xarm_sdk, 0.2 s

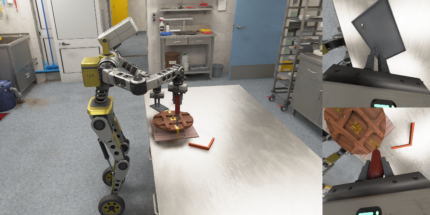R 474 -293 263, 0 0 -100, 87 -50 0, 31. L 387 164 39, 0 0 -100, 97 -25 0, 12. Base. Camera 214 -1779 926, 10 90 -42, 99 -11 -1
right.set_servo_cartesian([473.8, -293.4, 262.8, -179.9, -0.2, 60.1])
right.set_gripper_position(238)
left.set_servo_cartesian([387.0, 163.9, 38.6, 180.0, 0.0, 75.6])
left.set_gripper_position(90)
base.move(0.0, 0.0, 0.0)

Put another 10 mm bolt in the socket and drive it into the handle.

right.set_gripper_position(0)
left.set_servo_cartesian([386.9, 164.9, 37.6, 179.9, 0.1, 75.6])
